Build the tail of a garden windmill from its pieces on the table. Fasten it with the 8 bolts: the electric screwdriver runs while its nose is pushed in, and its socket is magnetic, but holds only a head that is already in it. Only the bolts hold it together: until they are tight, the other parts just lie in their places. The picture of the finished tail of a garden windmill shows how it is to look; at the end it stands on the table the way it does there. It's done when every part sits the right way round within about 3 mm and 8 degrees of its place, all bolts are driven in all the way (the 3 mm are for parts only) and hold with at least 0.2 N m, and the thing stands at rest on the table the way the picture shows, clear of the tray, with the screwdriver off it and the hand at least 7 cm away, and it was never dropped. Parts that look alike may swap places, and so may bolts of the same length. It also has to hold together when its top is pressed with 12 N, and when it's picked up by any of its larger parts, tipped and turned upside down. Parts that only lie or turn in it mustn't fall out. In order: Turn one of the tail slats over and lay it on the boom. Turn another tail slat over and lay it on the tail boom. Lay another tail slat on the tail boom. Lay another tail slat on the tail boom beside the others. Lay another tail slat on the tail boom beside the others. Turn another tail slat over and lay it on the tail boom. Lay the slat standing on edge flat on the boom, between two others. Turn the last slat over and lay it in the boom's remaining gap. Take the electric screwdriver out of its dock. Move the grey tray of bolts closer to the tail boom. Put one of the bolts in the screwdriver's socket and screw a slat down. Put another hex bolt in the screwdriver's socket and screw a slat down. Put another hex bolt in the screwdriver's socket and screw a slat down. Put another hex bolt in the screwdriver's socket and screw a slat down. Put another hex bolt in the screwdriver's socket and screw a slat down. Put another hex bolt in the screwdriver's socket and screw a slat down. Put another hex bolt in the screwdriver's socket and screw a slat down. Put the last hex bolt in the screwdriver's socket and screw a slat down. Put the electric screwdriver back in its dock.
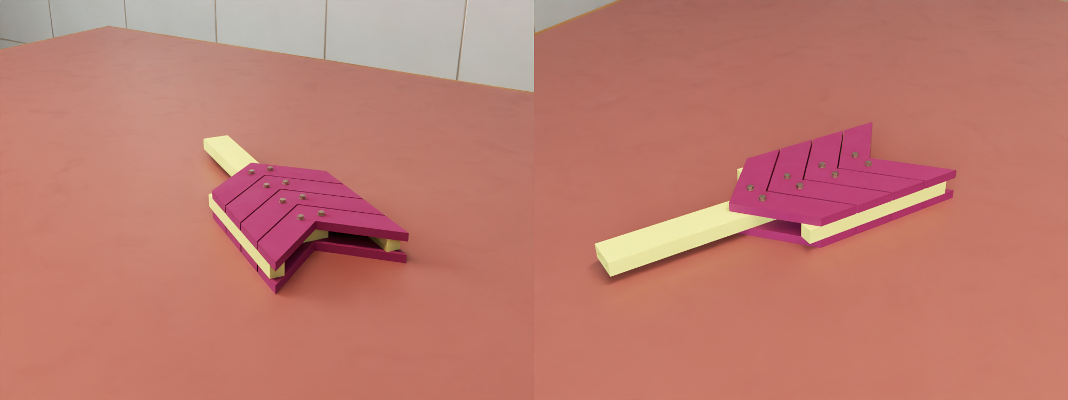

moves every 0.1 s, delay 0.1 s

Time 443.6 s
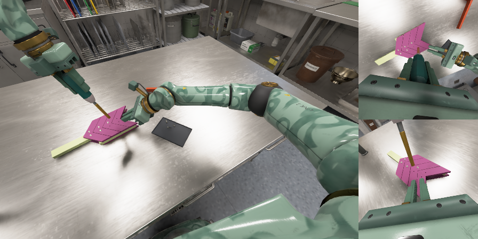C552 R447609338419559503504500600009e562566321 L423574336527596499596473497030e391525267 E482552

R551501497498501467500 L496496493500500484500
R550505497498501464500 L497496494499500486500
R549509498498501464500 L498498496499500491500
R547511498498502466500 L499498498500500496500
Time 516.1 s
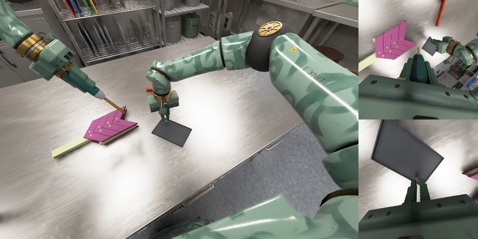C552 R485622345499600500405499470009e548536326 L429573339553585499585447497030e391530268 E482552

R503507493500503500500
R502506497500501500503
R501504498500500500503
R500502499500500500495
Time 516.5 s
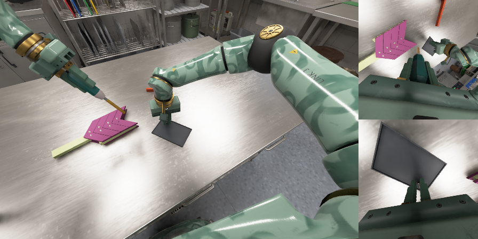C552 R487625343499600500403499474012e550537326 L429573339553585499585447497030e391530268 E482552

hold
hold
hold
R500500499500500500497
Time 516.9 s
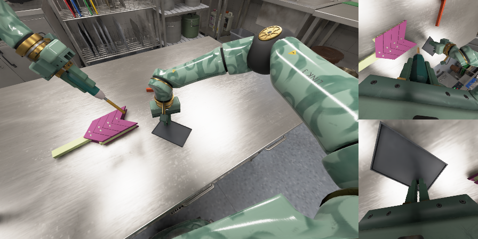C552 R487626342499600500403499474006e549538326 L429573339553585499585447497030e391530268 E482552

R500500497
R500500494
R499500492
R499500492500500500505
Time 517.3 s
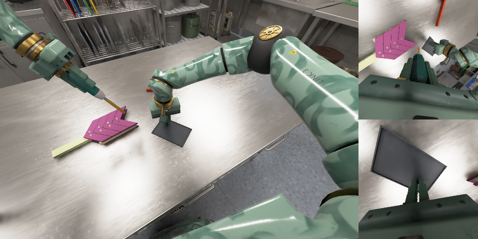C552 R486626341499600500403499474006e550538326 L429573339553585499585447497030e391530268 E482552

R499500494
hold
R500499498
hold
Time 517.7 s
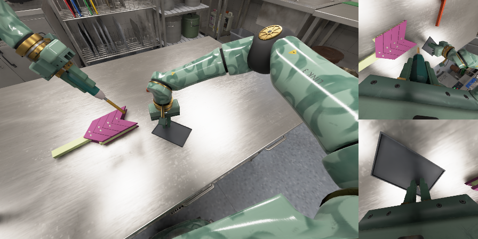C552 R486626339499600500403499474011e549538326 L429573339553585499585447497030e392530268 E482552

R500498499
R500496499
R500493501
R499489504
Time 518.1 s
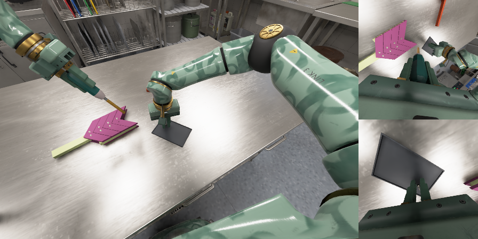C552 R486625339499600500403499474011e549537326 L429573339553585499585447497030e391530268 E482552

R498489508
R497490511
R497492511
R497494509
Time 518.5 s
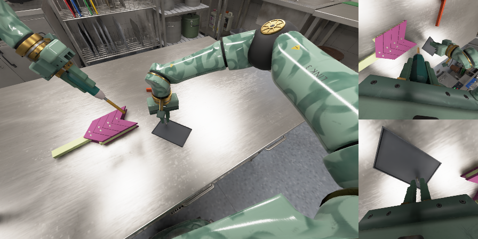C552 R485621343499600500403499474011e549535326 L429573339553585499585447497030e391530268 E482552

R499496504
R500498501
hold
hold
hold
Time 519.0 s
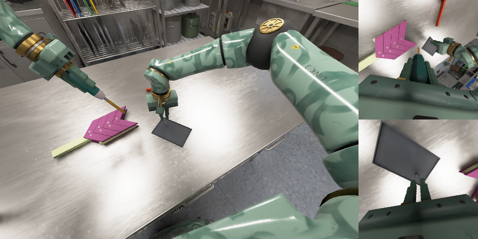C552 R484620345499600500403499474011e548535325 L429573339553585499585447497030e391530268 E482552

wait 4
R500500499500500500503
R501502498
R502505496500499500496
R503507493500498500500
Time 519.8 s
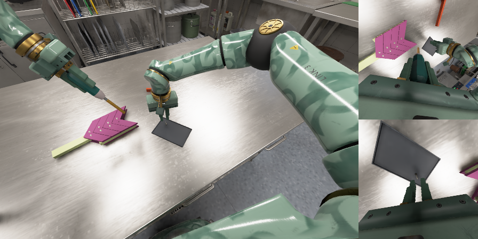C552 R484620344499600500403499474014e548535325 L429573339553585499585447497030e392530268 E482552

R504509492
R503509494500499500500
R502509497
R501507498
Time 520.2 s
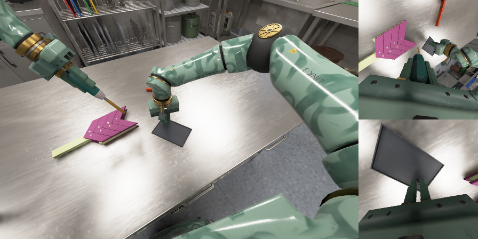C552 R485625342499600499404499472010e549537326 L429573339553585499585447497030e391530268 E482552

R500503498
R500500499
hold
R501500500500500500496
hold
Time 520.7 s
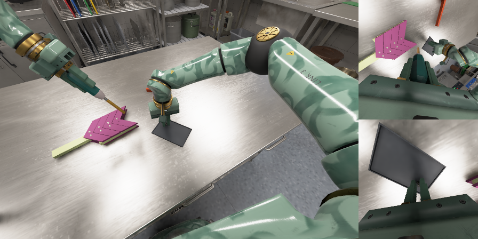C552 R486626342499600499404499472010e548538326 L429573339553585499585447497030e391530268 E482552

R500500499
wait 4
R500500498
R500500497
R500499497
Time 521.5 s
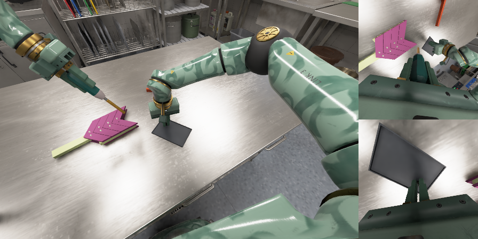C552 R486626341500600499404499472006e548538326 L429573339553585499585447497030e391530268 E482552

R500499498500500500505
hold
R500500499
hold
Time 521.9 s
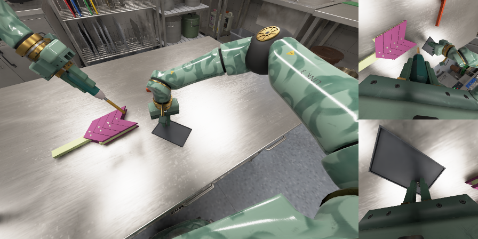C552 R485626341500600499404499472011e548538326 L429573339553585499585447497030e391530268 E482552

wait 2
R500499499
R499494500
R499489502
R499488505
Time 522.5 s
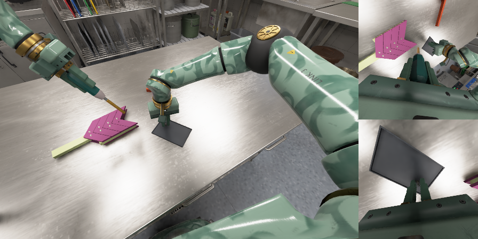C552 R485625341500600499404499472011e548537326 L429573339553585498585447497030e391530268 E482552

R499490508
R497491509
R497493508
R498495504
